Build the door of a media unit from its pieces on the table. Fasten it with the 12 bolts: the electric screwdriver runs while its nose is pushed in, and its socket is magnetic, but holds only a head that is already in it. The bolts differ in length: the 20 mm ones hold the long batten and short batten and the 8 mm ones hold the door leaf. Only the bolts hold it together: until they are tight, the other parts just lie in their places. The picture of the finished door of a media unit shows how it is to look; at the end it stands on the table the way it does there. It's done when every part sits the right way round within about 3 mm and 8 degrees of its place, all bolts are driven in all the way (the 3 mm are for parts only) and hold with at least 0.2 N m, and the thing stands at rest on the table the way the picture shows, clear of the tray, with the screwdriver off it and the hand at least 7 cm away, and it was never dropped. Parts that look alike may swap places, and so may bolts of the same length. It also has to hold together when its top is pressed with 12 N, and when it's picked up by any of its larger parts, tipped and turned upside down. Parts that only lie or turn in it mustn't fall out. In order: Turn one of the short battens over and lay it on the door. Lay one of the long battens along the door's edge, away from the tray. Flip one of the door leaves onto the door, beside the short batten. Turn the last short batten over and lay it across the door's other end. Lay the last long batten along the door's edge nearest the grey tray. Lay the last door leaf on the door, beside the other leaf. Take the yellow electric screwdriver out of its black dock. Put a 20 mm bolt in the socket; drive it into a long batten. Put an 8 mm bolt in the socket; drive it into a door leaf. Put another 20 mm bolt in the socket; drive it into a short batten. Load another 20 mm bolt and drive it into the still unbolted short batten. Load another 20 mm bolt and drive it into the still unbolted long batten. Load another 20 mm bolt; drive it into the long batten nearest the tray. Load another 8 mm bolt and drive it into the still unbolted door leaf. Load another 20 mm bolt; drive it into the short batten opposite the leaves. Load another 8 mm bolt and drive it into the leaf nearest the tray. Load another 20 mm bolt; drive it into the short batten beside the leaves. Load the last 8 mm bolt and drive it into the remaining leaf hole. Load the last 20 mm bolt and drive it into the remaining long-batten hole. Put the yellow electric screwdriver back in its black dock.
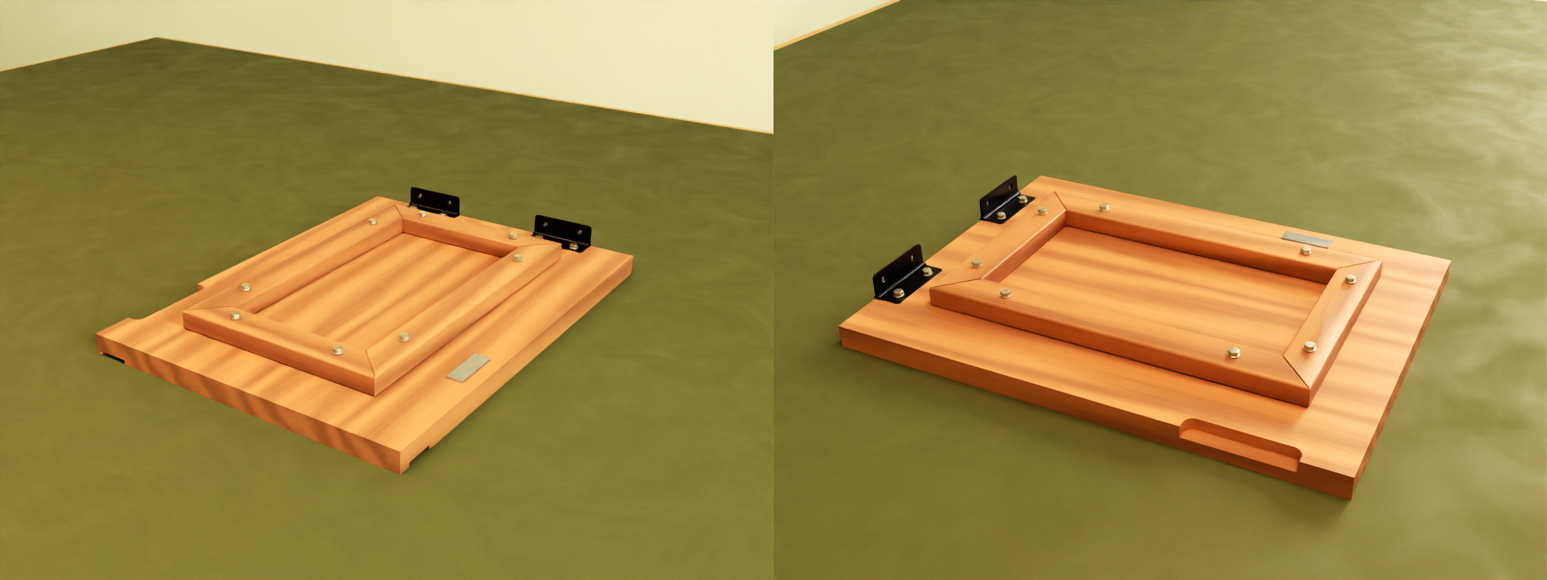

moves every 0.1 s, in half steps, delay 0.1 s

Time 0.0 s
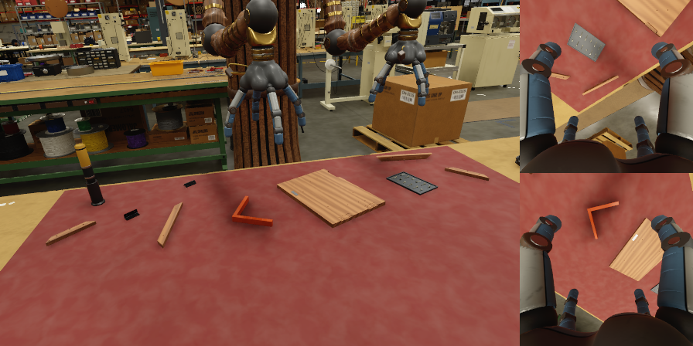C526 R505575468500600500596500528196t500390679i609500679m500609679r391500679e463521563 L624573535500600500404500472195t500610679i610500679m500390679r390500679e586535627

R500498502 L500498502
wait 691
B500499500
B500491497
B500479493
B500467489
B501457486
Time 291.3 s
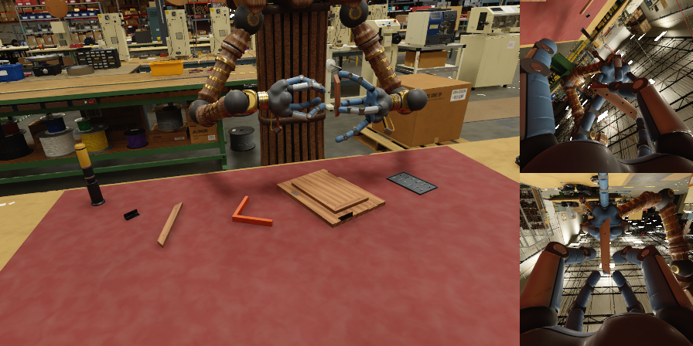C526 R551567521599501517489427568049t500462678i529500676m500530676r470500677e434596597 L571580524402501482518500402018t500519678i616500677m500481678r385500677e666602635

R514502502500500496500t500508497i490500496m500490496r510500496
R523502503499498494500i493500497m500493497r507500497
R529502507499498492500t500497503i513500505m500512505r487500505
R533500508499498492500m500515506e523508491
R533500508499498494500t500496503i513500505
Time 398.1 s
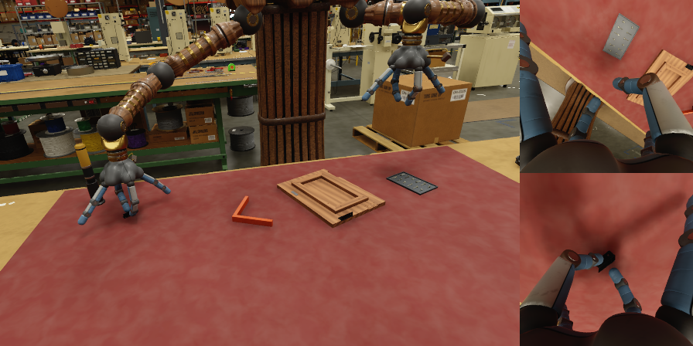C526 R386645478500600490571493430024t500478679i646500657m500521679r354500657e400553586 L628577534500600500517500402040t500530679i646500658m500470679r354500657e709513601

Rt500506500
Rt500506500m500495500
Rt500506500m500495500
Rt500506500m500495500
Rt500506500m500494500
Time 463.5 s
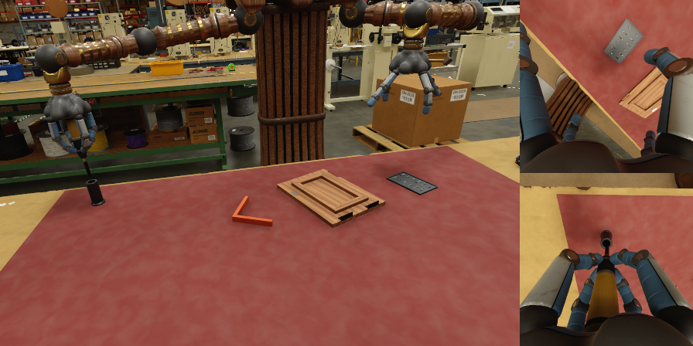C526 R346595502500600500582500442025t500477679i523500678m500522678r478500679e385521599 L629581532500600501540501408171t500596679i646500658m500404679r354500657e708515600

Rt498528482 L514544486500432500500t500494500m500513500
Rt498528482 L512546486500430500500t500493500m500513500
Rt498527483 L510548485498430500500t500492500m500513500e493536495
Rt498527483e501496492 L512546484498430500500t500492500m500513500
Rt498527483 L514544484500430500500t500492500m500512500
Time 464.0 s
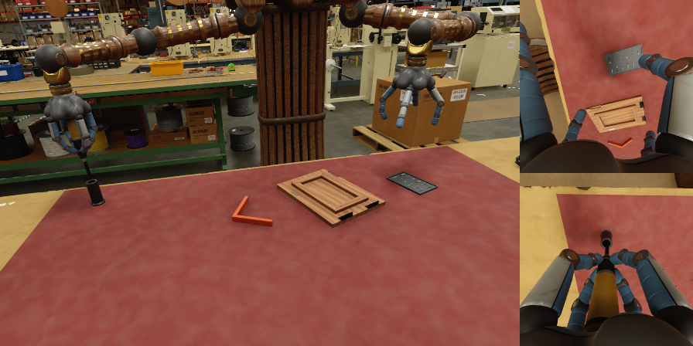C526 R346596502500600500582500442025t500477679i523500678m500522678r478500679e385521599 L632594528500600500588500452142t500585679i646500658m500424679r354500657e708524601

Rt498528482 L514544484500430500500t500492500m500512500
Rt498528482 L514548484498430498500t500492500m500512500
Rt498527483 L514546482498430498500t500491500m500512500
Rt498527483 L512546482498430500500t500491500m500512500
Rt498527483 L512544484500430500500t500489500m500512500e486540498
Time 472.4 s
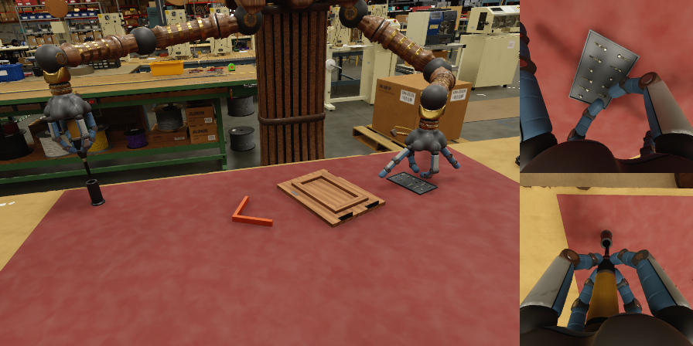C526 R346595502500600500582500442025t500477679i523500678m500522678r478500679e385521599 L643643511500600500484500599019t500519662i646500658m500481662r354500658e691567604

Rt497527483 L504528503t500486491i492500506m500520485r508500506
Rt497527483 L504522503498498498500t500491495i492500506m500512492r508500506
Rt497527483 L500516504t500493497i492500505m500511493r508500506
Rt497527483 L500508502i492500505m500511493r508500505
Rt497527483r538497475 L502504502t500494497i492500505m500509494r508500505
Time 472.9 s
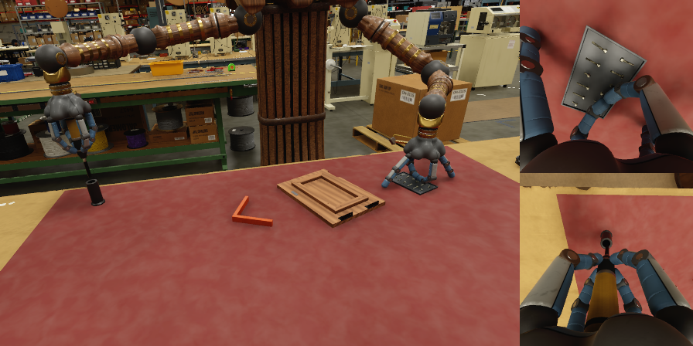C526 R346595502500600500582500442025t500477679i523500678m500522678r478500679e385520599 L643650511501600499482501598000t500508656i633500667m500494655r366500667e689570605

Rt497527483 L502504502t500495498i492500505m500507496r508500505
Rt497527483 Lt500505506i509500493m500493507r493500495
Rt497527483 Lt500505505i512500491r491500494
Rt497527483 Lr489500492
Rt497527483 Li509500493m500494505r487500489
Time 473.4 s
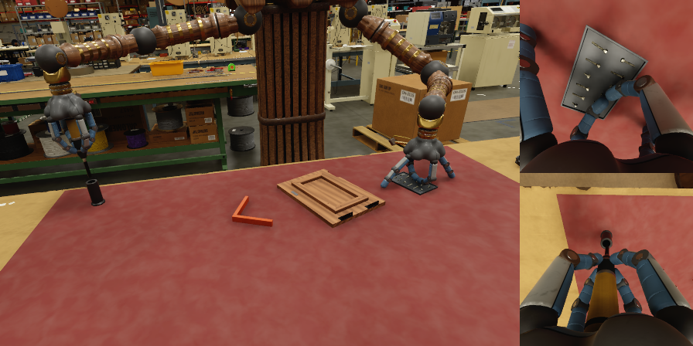C526 R346595502500600500582500442025t500477679i523500678m500522678r478500679e385520599 L643650511501600499482501598001t500512662i641500662m500492659r362500664e689570605

Rt497527483 Lm500493505r493500494
Rt497527483 Li502500498m500492506r497500497
Rt497527483 L502504504m500492506
Rt497527483 L502506504m500493506
Rt497527483 Lm500498502
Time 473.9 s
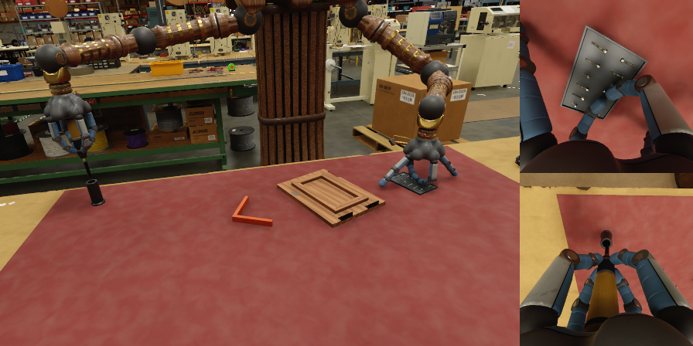C526 R346595502500600500582500442025t500477679i523500678m500522678r478500679e385520599 L643650511501600499482501598006t500513662i646500657m500487662r354500657e689570605

Rt497527483
Rt497527483 Lt500501501
Rt497527483
Rt497527483
Rt497527483 Lt500498501m500501501
Rt497527483 Lt500496501m500504501
Rt497527483 Lt500496501
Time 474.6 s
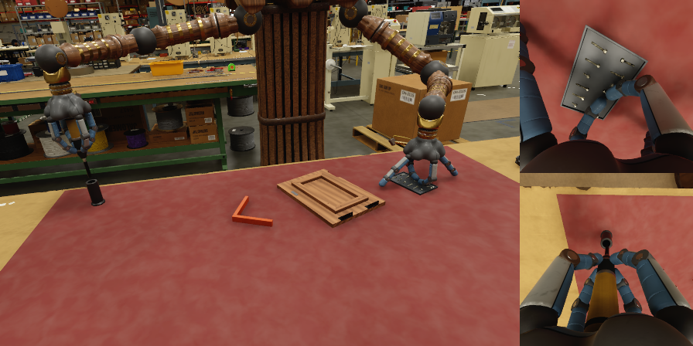C526 R346595502500600500582500442025t500477679i523500678m500522678r478500679e385520599 L643650511501600499482501598004t500511662i646500657m500487662r354500657e689570605

Rt497527483 Lt500496501m500504501
Rt497527483 Lt500501500i500500501m500501500
Rt497527483 Lt500499499i498500503m500503498r503500502
Rt497527483 Lt500498498i494500505m500504496r507500506
Rt497527483 Li493500506m500503498r508500506
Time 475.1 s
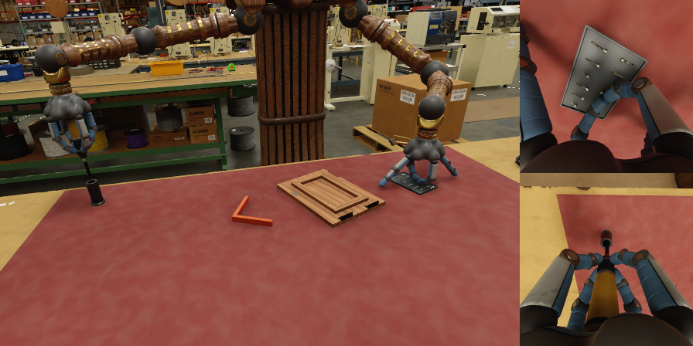C526 R346595502500600500582500442025t500477679i523500678m500522678r478500679e385520599 L644650511501600499482501598000t500508662i646500657m500492662r354500658e689570605

Rt497527483 Li494500505m500504498r507500506
Rt497527483 L500502502i497500502m500505497r508500506
Rt497527483 L500498502i495500503r508500506
Rt497527483 L500492502i495500504m500504497r508500505
Rt497527483 L502480504m500503498r508500505
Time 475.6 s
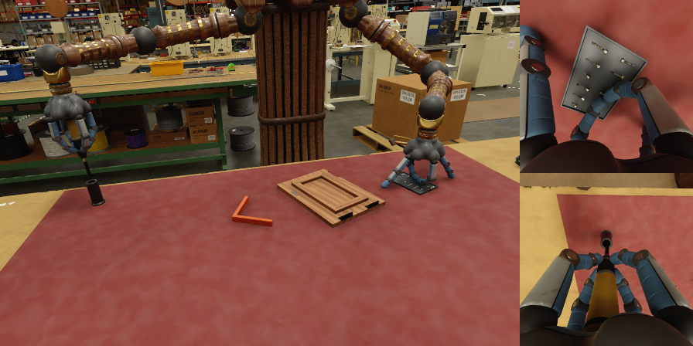C526 R346595502500600500582500442025t500477679i523500678m500522678r478500679e385520599 L643650511500600499482501598000t500507662i635500667m500492662r365500666e689570605

Rt497527483 L502470504r508500505
Rt497527483 L500462502i502500498r507500504
Rt497527483 L500464502
Rt497527483 L500470502e505484487
Rt497527483 L502482500
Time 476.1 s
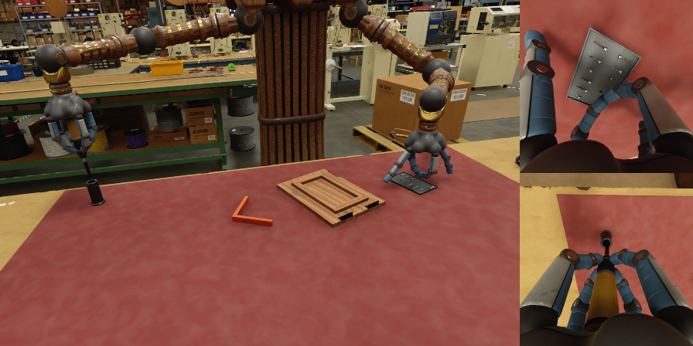C526 R346595502500600500582500442025t500477679i523500678m500522678r478500679e385520599 L643642511501600499482501598000t500507662i628500672m500492662r377500673e691567604

Rt497527483 L502492500i506500496
Rt497527483
Rt497527483 Lr499500500
Rt497527483
Rt497527483i465497475
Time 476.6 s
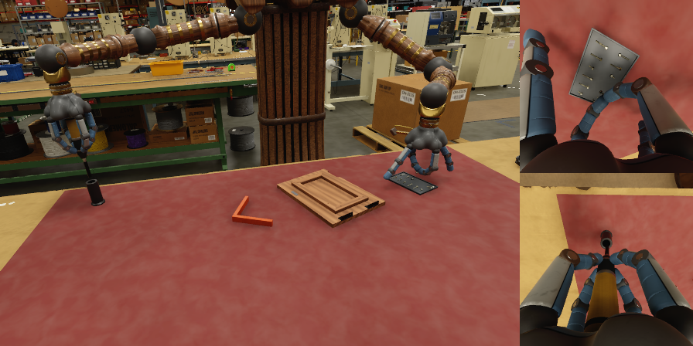C526 R346595502500600500582500442025t500477679i523500678m500522678r478500679e385520599 L643640510501600499482501598000t500507662i632500669m500492662r376500673e691566604

Rt497527483
Rt497527483
Rt497527483
Rt497527483
Rt497527483
Rt497527483
Rt497527483
Rt497527483
Rt497527483
Rt497527483
Rt497527483
Rt497527483
Rt497527483 L502498504
Rt497527483 L502490504
Rt497527483 L502480502
Rt497527483m498464474 L497464504500502504500
Rt497527483 L489450507503504508500
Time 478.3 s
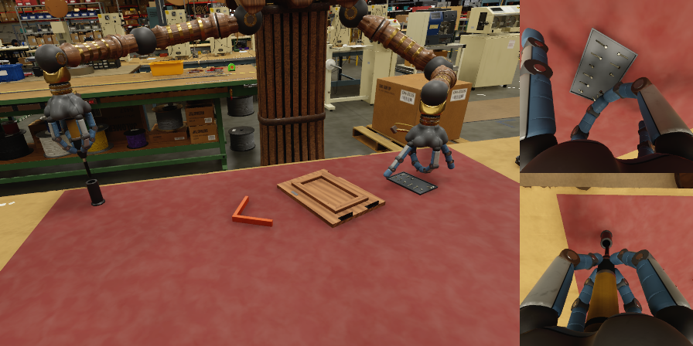C526 R346595502500600500582500442025t500477679i523500678m500522678r478500679e385520599 L643636511500600499482500598000t500507662i632500669m500492662r376500673e692565604

Rt497527483 L479442513506506515500e507482491
Rt497527483 L468442520509510523500
Rt497527483 L451452530512514535500
Rt497527483 L434464540516518546500
Rt497527483 L421480544517520554500
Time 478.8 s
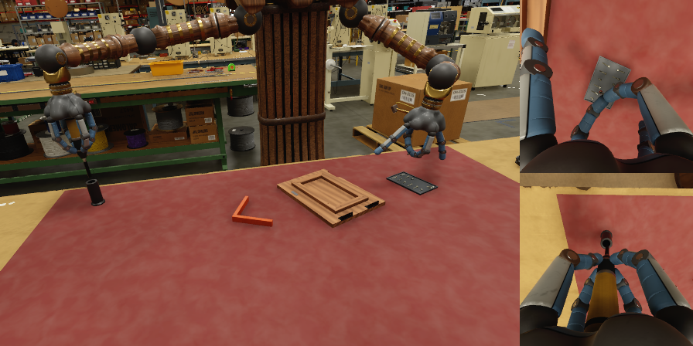C526 R346595502500600500582500442025t500477679i523500678m500522678r478500679e385520599 L630622517474596509495489599000t500507662i632500669m500492662r376500673e692566605

Rt497527483 L413494547515522559500e467552514
Rt497527483 L411498551513522561500
Rt497527483 L413496551511520561500
Rt497527483 L421494546509516557500
Rt497527483 L432494540506514550500
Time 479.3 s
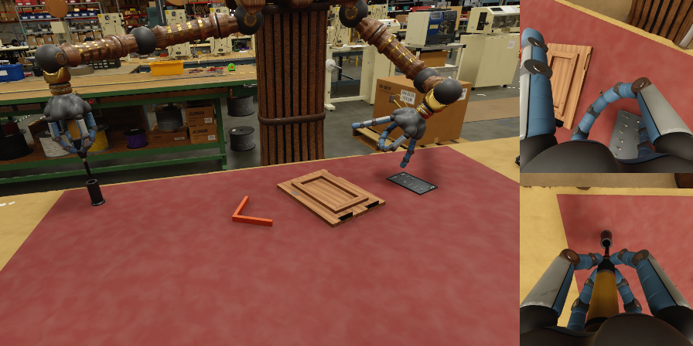C526 R346595502500600500582500442025t500477679i523500678m500522678r478500679e385520599 L608620529436572526519482597000t500507662i632500669m500492662r376500673e685578610

Rt497527483 L451492530504510536500m500502499e469532508
Rt497527483 L470492520505506524500
Rt497527483 L487496512
Rt497527483 L497498506500500504500
Rt497527483
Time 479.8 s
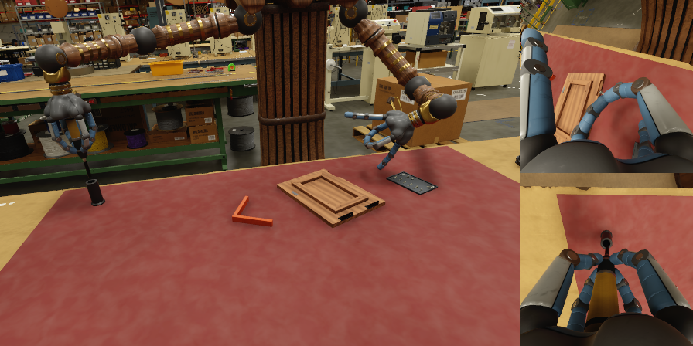C526 R346595502500600500582500442025t500477679i523500678m500522678r478500679e385520599 L598618535423554533529485594000t500507662i632500669m500493662r376500673e677587613

Rt497527483
Rt497527483 L502500502
Rt497527483
Rt497527483
Rt497527483
R513494505t497527483
R525494507500500498500t497527483
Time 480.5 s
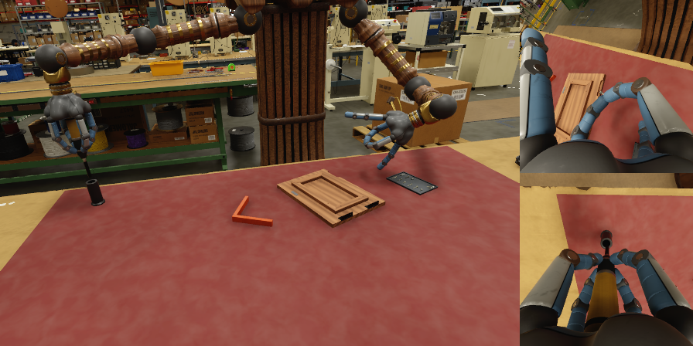C526 R347595502500600500582500442025t500477679i523500678m500522678r478500679e385520599 L598618535422554532529485594000t500507662i632500669m500493662r376500673e677587613

R546494513499500494500t497527483
R564494516501502490500t497527483
R585496520501502488500t497527483e495516527
R601496522500504486500t497527483
R608496525500504484500t497527483e498522531
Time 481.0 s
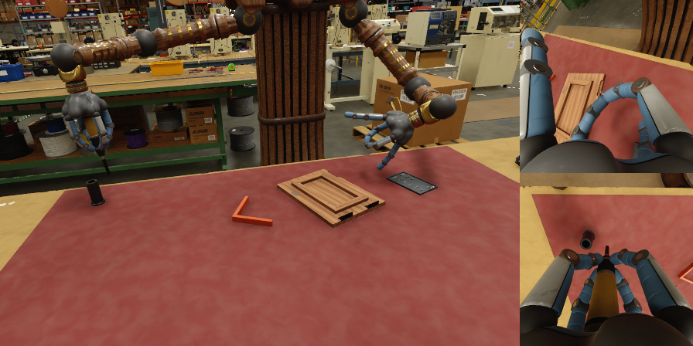C526 R363595505507600500581494441025t500477679i523500678m500522678r478500679e384523606 L598618535422554533529485594000t500507662i632500669m500493662r376500673e677587613

R606492524500502482500t497527483
R603494522500502482500t497527483e500524520
R605500520502504482500t497527483
R601496520502504484500t497527483e503526512
R599492520500502484500t497527483
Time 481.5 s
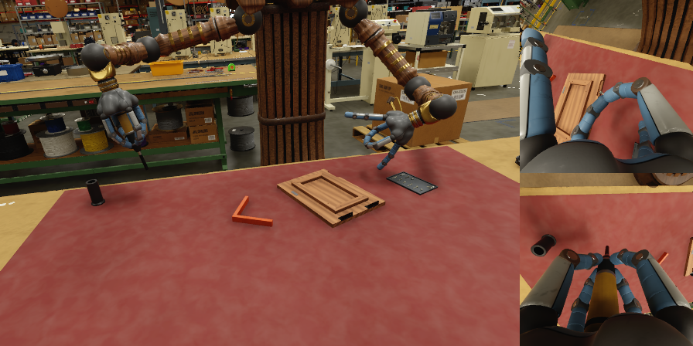C526 R395595511522597499576482438025t500477679i523500678m500522678r478500679e383531616 L598618535422554532529485594000t500507662i632500669m500493662r376500673e677587613

R599492522500502484500t497527483e503526512
R601492522502504482500t497527483
R603494522502504482500t497527483e509530505
R603494520502502484500t497527483
R603496522502502484500t497527483
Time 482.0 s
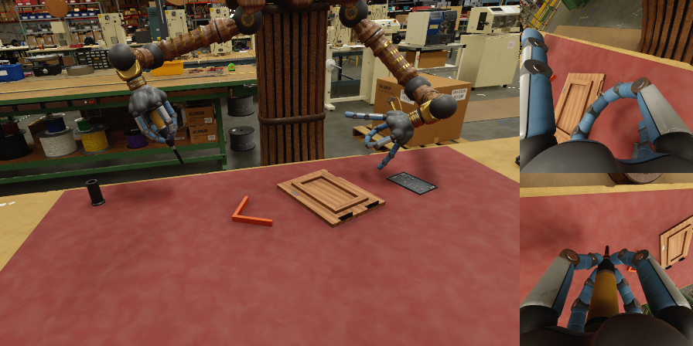C526 R422594517536593499571472436025t500477679i523500678m500522678r478500679e385539621 L598618535422554532529485594000t500507662i632500669m500493662r376500673e677587613

R605498522502502484500t497527483e510536503
R607498521502504484500t497527483
R607496521502504484500t497527483r538498474e514536498
R607496521500502482500t497527483
R605498520500502482500t497527483e515538494
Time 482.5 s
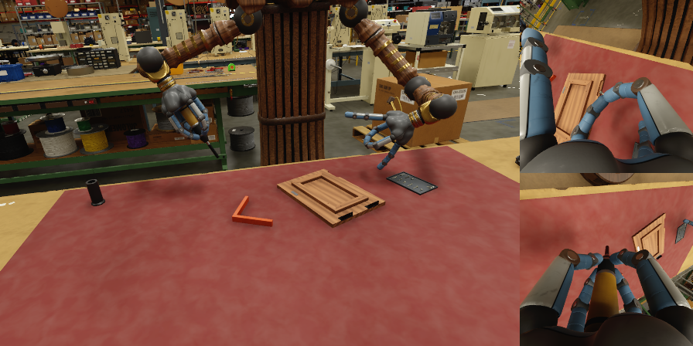C526 R449594521547588499565464433025t500477679i523500678m500522678r478500679e387547622 L598618535422554533529485594000t500507662i632500669m500493662r376500673e677587613

R605498522502502484500t497527483
R606494524502502484500t497527483
R608494525502502484500t497527483e521540491
R608498525502502484500t497527483
R608498523502502484500t497527483
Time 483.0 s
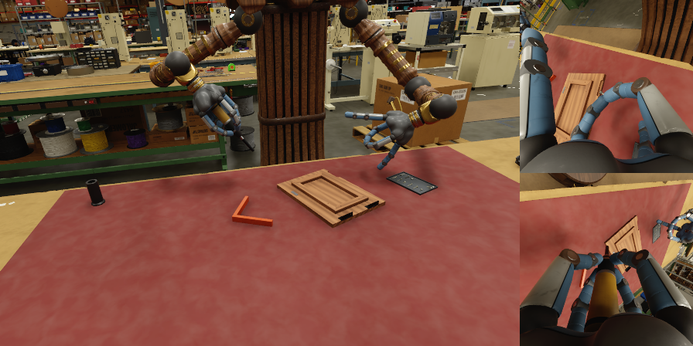C526 R478594527559581499558456431025t500477679i522500678m500522678r478500679e392558621 L598618535422554533529485594000t500507662i632500669m500493662r376500673e677587613

R608498523502504484500t497527483e526544485
R607496521500504484500t497527483
R607496521500502486500t497527483
R605498520502502486500t497527483
R601500520502502484500t497527483e536544480
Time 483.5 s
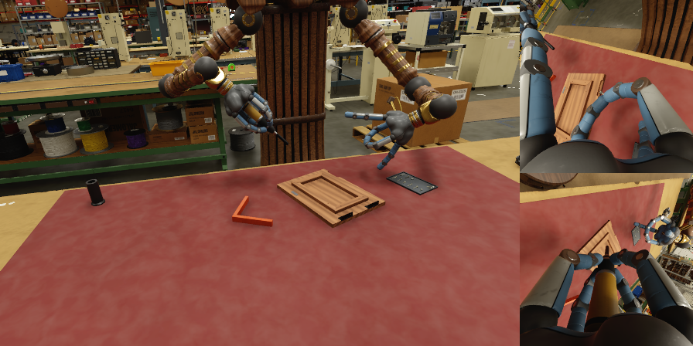C526 R510594533571571498549450428025t500477679i522500678m500522678r478500679e402572616 L598618535422554532529485594000t500507662i632500669m500493662r376500673e677587613

R601500520502502484500t497527483
R599498520500502486500t497527483
R593496519500502486500t497527483
R581496518501502488500t497527483
R558496515501502490500t497527483
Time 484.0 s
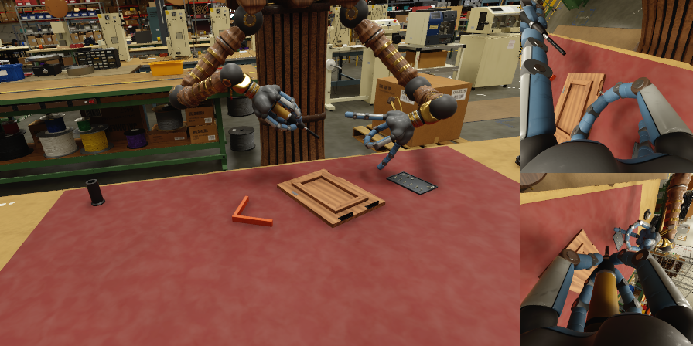C526 R534594537579561498541445427025t500477679i522500678m500522678r478500679e410582612 L598618535422554532529485594000t500507662i632500669m500493662r376500673e677587613

R538500512501502494500t497527483
R517500506t497527483
R504498503t497527483
Rt497527483
Rt497527483
Rt497527482
Rt497527483
Rt497527483
Rt497527483
Rt496527483
Rt496527483
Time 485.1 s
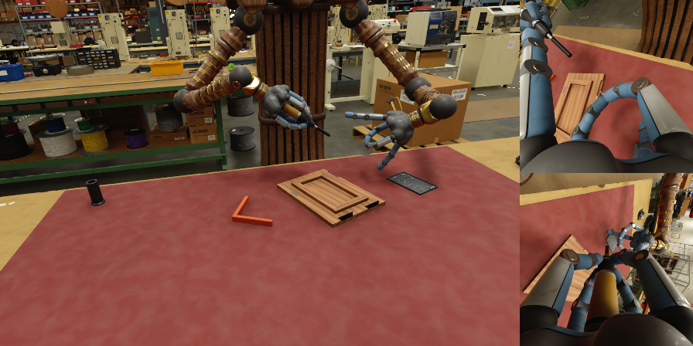C526 R541594539581558498538444426025t500477679i522499678m500522678r478500679e415587611 L598618535422554532529485594000t500507662i632500669m500493662r376500673e677587613

Rt496527483
Rt496527483
Rt496527483
Rt496527483
Rt496527483
Rt496527483
Rt496527483
Rt496527483i466496475
Rt496527483m499465475
Rt496527483
Rt496527483
Rt496527483
Rt496527483i466497476
Rt496527483
Rt496527483
Rt496527483
Rt496527483
Rt496527483
Rt496527483
Rt496527483
Rt496527483
Rt496527483
Rt496527483
Rt496527483
Rt496527483
Rt496527483
Rt496527483
Rt496527483
Rt496527483
Rt496527483
R504496502t496527483r539499474 L500498502502502500500
R516494502500500504500t496527483 L500498502506508499500
R534492500501500508500t496527482r538498474 L500498500508514499500
R558490497499500512500t496527482r537498475 L502500498510518499500e499466446
R574486497499500512500t496527482 L502500500512520499500e503456439
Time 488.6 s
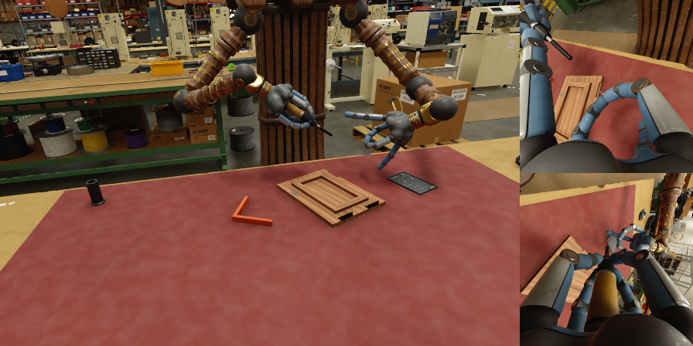C526 R545593539579561498540446426025t500477679i522499678m500522678r478500679e416586606 L598618535424553539535482592000t500507662i632500669m500493662r376500673e677585609

R580486496499500512500t496527482 L502500500512518499500e503456443
R576488499499500510500t496527482r538498474 L502498500508512499500
R566490500501502506500t496527482 L500498502504506500500m499502499
R550492500500502502500t496527483
R532494500t496528483 Lt500498498
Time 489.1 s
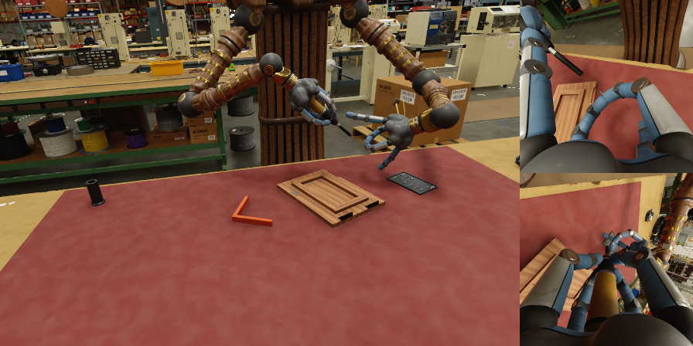C526 R565591537573569499545451425025t500477678i522499678m500522678r478500679e428584581 L599618535431549553546474585000t500507662i632500669m500493662r376500673e677577598

R518496500t496528483 Lm500502499
Rt496527482
R500498502t496528482
Rt496528482
Rt496528482
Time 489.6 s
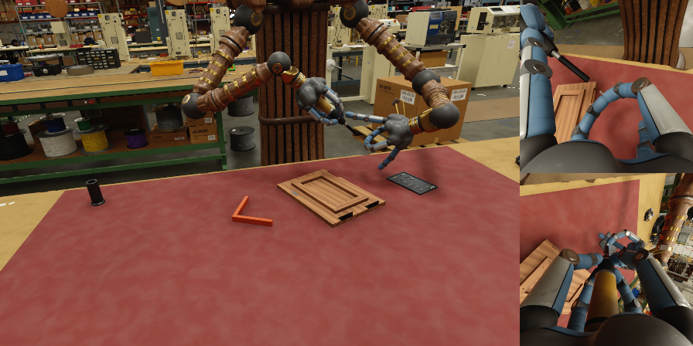C526 R570591537573569499545451425025t500477678i522499678m500522678r478500679e432585578 L599618535431549553546474585000t500507662i632500669m500493662r376500673e677577598

Rt496528482
Rt496528482
Rt496528482
Rt496528482
Rt496528482
Rt496528482
Rt496528482
Rt496528482
Rt496528483m498465476
Rt496528482
Rt496528482
Rt496528482
Rt496528483
Rt496528483
Rt496528482
Rt496528482
Rt496528482
Rt496528482
Rt496528482
Rt496528482
Rt496528482
Rt496528482m498466476
Rt496528482
Rt496528482
Rt496528482
Rt496528482
Rt496528482
Rt496528482i467498477 L498496502m501501500e503490492
Rt496528482 L495492505t500498499i502500498r499500499e509484491
Rt496528482 L489486505i503500498r498500498e511480491
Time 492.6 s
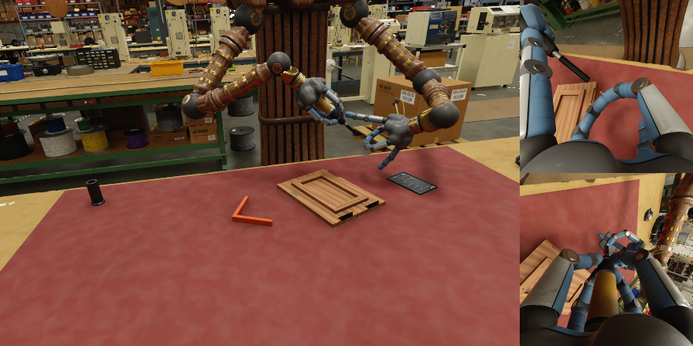C526 R570591537573568499545451425025t500477679i522499678m500522678r478500679e432585578 L598617535431549553546474585000t500507662i632500669m500493662r376500673e678576597

Rt496528482 L483480506i504500497r497500498e511478489
Rt496528482 L483480506r496500498
Rt496528482 L485484506i504500497r496500498
Rt496528482 L488490503
Rt496528482 L492494503500498500500i504500497r498500499
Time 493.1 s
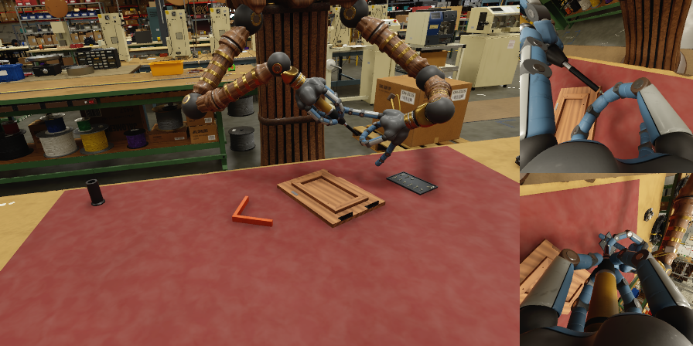C526 R570591537573568499545451425025t500477679i522499678m500522678r478500679e432585578 L594613536431549553546474585000t500507662i633500668m500493662r371500670e680573596

Rt496528482 L496496502
Rt496528482 L498496502r499500499
Rt496528482 L496498502
Rt496528482 L496500502i502500498r499500499
Rt496528482r538499474 L496500502
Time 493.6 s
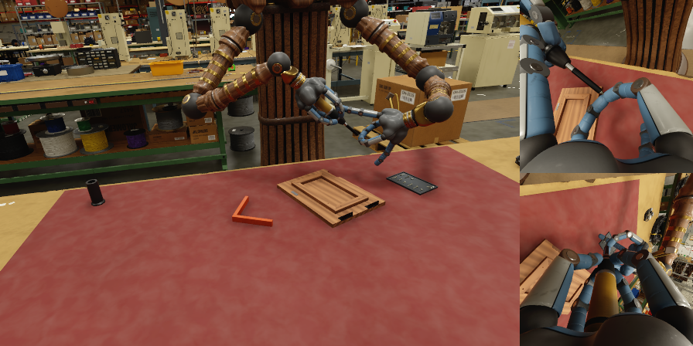C526 R570591537573568499545451425025t500477679i522499678m500522678r478500679e432585578 L593613536431549552545474585000t500507662i636500666m500492662r370500669e680573596

Rt496528482 L496498502
Rt496528482 L496496502
Rt496528482 L498494502
Rt496528482 L498494502
Rt496528482 L497494504m500501499
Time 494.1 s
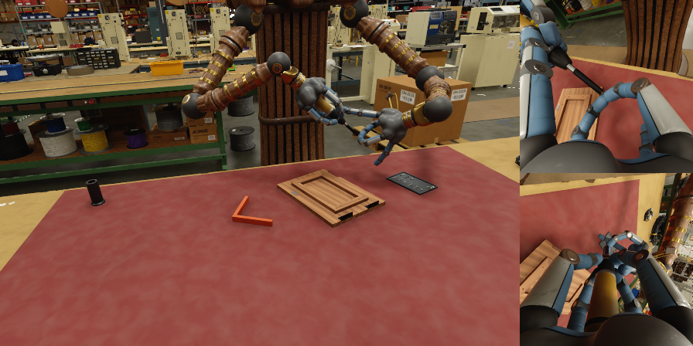C526 R570591537573568499545451425025t500477679i522499678m500522678r478500679e432585578 L593612536431549552545474585000t500507662i633500669m500492663r369500669e680573596

Rt496528482 L497494504502502502500
Rt496528482 L496496502504506502500
Rt496528482 L496496500506510499500
Rt496528482m498466477 L496498500510516499500e482472454
Rt496528482 Le497466462
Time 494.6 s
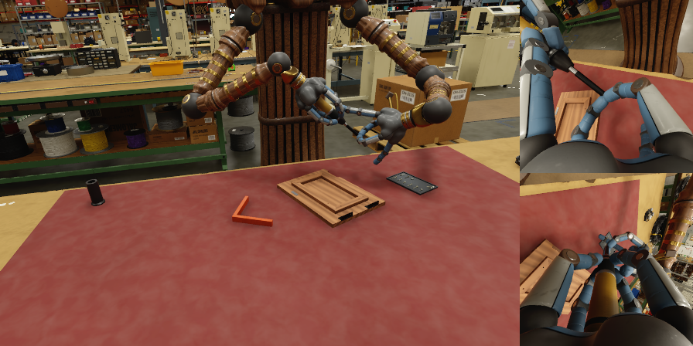C526 R570591537573569499545451425025t500477679i522499678m500522678r478500679e432584578 L592611536434547558550471581000t500507662i633500669m499491663r369500669e678572593

Rt496528483 L498500504496494500500e523480503
Rt496528483 L501498506486478500500
Rt496528482r539499473 L503496508480472500500
Rt496528482r538499474 L503496506484478502500
Rt496528482 L500498502494492503500m501502499
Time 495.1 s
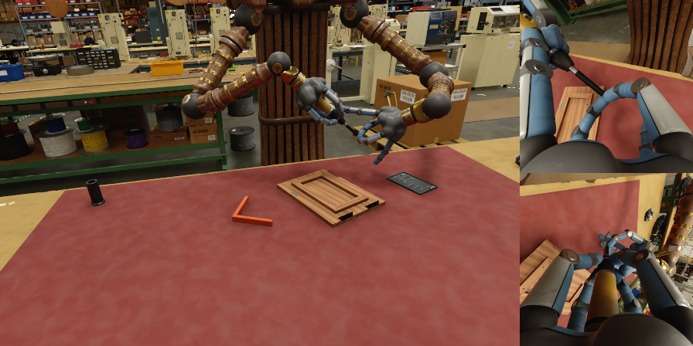C526 R570591537573569499545451425025t500477679i522499678m500522678r478500679e432585578 L592612536428551546540478589000t500507662i632500669m500492663r369500669e684570598

Rt496528482 L498500498504506502500
Rt496528482 L498500498510512499500
Rt496528482 L498498500510512499500
Rt496528482r539499473 L498498502504508500500
Rt496528482
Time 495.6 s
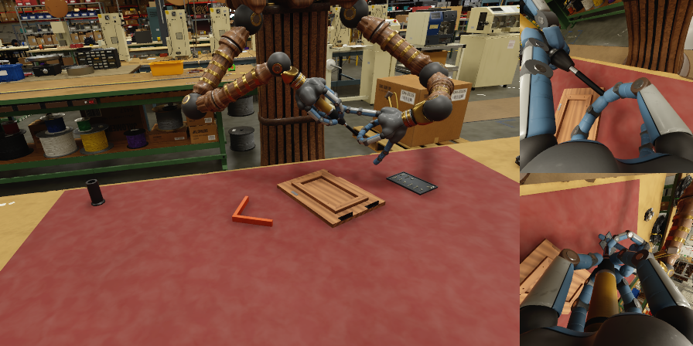C526 R570591537573569499545451425025t500477679i522499678m500522678r478500679e432585578 L592612536430549553546474585000t500507662i632500669m500491663r369500669e682569595

Rt496528482r538499474
Rt496528482
Rt496528482
Rt496528482
Rt496528482 Lr499500499
Rt496528482 L500498504t500499499i506500495r498500499
Rt496528482 L502500504
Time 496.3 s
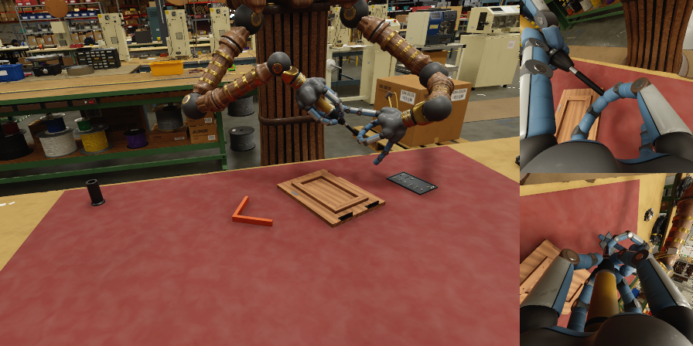C526 R570591537573569499545451425025t500477679i522499678m500522678r478499679e432585578 L592612536430549553546474585000t500507662i633500669m500491663r369500668e682569595

Rt496528482r539499473 L504502502i507500495r498500499
Rt496528482 L508506501r498500499
Rt496529482 L514510500
Rt496529482r538499474 L520514500i504500497r498500499e502494498
Rt496528482 L522518501
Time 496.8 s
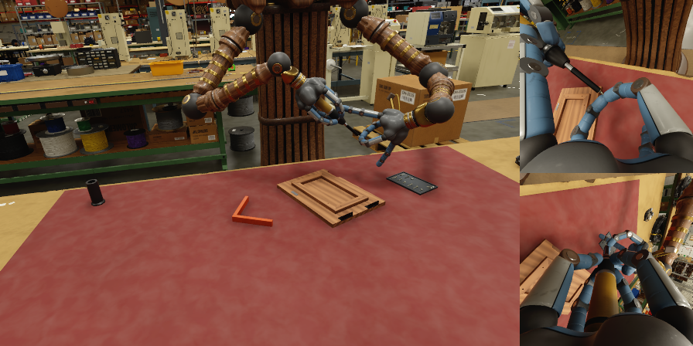C526 R570591537573568499545451425025t500477679i522499678m500522678r478500679e432585578 L594614536430549553546474585000t500507662i638500665m501491663r365500667e682570595

Rt496528482 L520518502r499500499
Rt496528482r539499473 L516516502i501500499m499501499r498500498
Rt496528482 L510508501m499501499
Rt496528482 Lr500500499
Rt496528482r538499474 Li500499500
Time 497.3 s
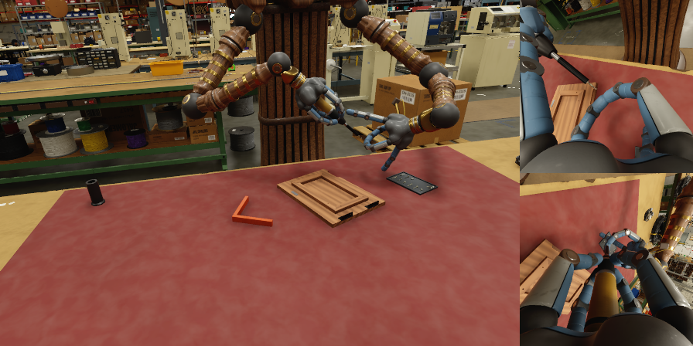C526 R570591537573568499545451425025t500477679i522499678m500522678r478500679e432585578 L599618535430549553546474585000t500507662i640500663m500492662r363500665e683570596

Rt496528482 Li499500501
Rt496528482
Rt496528482r539499473 Li500501500
Rt496528482 Li501500499
Rt496528482
Rt496528482r538499474
